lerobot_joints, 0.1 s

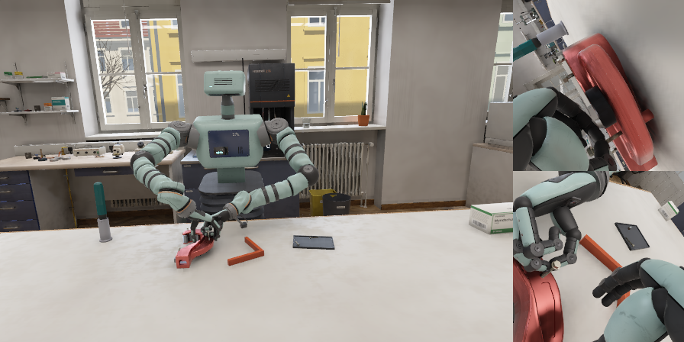R joints 76 36 -69 61 138 -80 -54, 556 -80 70, 0 0 -100, -26 97 0, 56, tips 13 5 104, 18 73 105, 3 74 105. L joints 60 32 -81 99 -16 -32 18, 499 -76 52, 90 -24 -37, 26 97 0, 0, tips 15 -35 90, 16 -46 91, 5 -37 57. Torso joints 221. Base. Camera 1520 57 515, -97 5 -22, 5 100 -3
{"right_j1.pos": 76.0, "right_j2.pos": 36.4, "right_j3.pos": -69.0, "right_j4.pos": 60.8, "right_j5.pos": 137.8, "right_j6.pos": -80.0, "right_j7.pos": -53.9, "right_grip.pos": 69, "right_thumb_x.pos": 12.7, "right_thumb_y.pos": 4.9, "right_thumb_z.pos": 104.4, "right_index_x.pos": 17.6, "right_index_y.pos": 73.1, "right_index_z.pos": 105.3, "right_middle_x.pos": 2.9, "right_middle_y.pos": 73.9, "right_middle_z.pos": 105.3, "left_j1.pos": 59.5, "left_j2.pos": 31.9, "left_j3.pos": -81.4, "left_j4.pos": 99.3, "left_j5.pos": -15.6, "left_j6.pos": -32.4, "left_j7.pos": 18.2, "left_grip.pos": 0, "left_thumb_x.pos": 15.2, "left_thumb_y.pos": -34.5, "left_thumb_z.pos": 89.7, "left_index_x.pos": 15.7, "left_index_y.pos": -45.7, "left_index_z.pos": 91.1, "left_middle_x.pos": 5.5, "left_middle_y.pos": -36.6, "left_middle_z.pos": 57.0, "t1.pos": 221.0, "forward.pos": 0.0, "left.pos": 0.0, "turn_left.pos": 0.0}

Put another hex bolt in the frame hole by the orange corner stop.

{"right_j1.pos": 76.0, "right_j2.pos": 36.4, "right_j3.pos": -69.0, "right_j4.pos": 60.8, "right_j5.pos": 137.8, "right_j6.pos": -80.0, "right_j7.pos": -53.9, "right_grip.pos": 69, "right_thumb_x.pos": 12.9, "right_thumb_y.pos": 5.6, "right_thumb_z.pos": 104.3, "right_index_x.pos": 17.6, "right_index_y.pos": 72.8, "right_index_z.pos": 105.3, "right_middle_x.pos": 2.9, "right_middle_y.pos": 73.9, "right_middle_z.pos": 105.3, "left_j1.pos": 59.3, "left_j2.pos": 31.9, "left_j3.pos": -81.4, "left_j4.pos": 99.1, "left_j5.pos": -15.9, "left_j6.pos": -32.1, "left_j7.pos": 18.2, "left_grip.pos": 0, "left_thumb_x.pos": 14.8, "left_thumb_y.pos": -35.0, "left_thumb_z.pos": 88.9, "left_index_x.pos": 16.0, "left_index_y.pos": -45.0, "left_index_z.pos": 90.0, "left_middle_x.pos": 5.4, "left_middle_y.pos": -36.6, "left_middle_z.pos": 57.2, "t1.pos": 221.0, "forward.pos": 0.0, "left.pos": 0.1, "turn_left.pos": 0.0}
